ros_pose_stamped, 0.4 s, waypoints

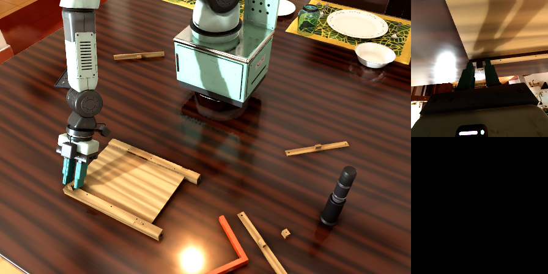R 574 -153 41, 54 6 -84, -11 99 -1, 26. Camera 919 451 813, -61 -34 -71, -49 87 0
pose: {position: {x: 0.5743, y: -0.1525, z: 0.0406}, orientation: {x: -0.055, y: 0.957, z: 0.013, w: 0.284}}
gripper: {position: 0.0258}

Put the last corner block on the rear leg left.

pose: {position: {x: 0.5744, y: -0.1522, z: 0.0430}, orientation: {x: -0.056, y: 0.957, z: 0.013, w: 0.284}}
gripper: {position: 0.0283}
